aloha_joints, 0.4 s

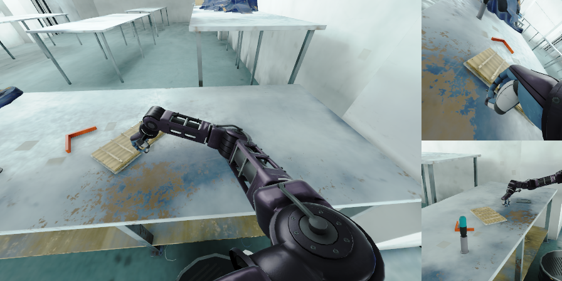R joints 65 27 -60 83 61 -66 17, 596 -34 68, -6 10 -99, 84 54 0, 0, tips 15 34 90, 16 44 92, 5 36 59, -8 35 52, -18 33 48. Torso joints 551. Base. Head -34 44. Camera 119 -47 515, 59 -40 -70, -56 -83 0
[1.134, 0.478, -1.048, 1.446, 1.073, -1.151, 0.294, 0.00, 0.015, 0.034, 0.090, 0.016, 0.044, 0.092, 0.005, 0.036, 0.059, -0.008, 0.035, 0.052, -0.018, 0.033, 0.048, 0.551, 0.000, 0.000, 0.000, -0.594, 0.776]

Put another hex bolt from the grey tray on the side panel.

[1.196, 0.435, -1.139, 1.403, 0.885, -1.151, 0.227, 0.00, 0.014, 0.035, 0.090, 0.016, 0.043, 0.091, 0.005, 0.036, 0.060, -0.008, 0.035, 0.053, -0.018, 0.033, 0.049, 0.551, 0.000, 0.000, 0.000, -0.594, 0.776]
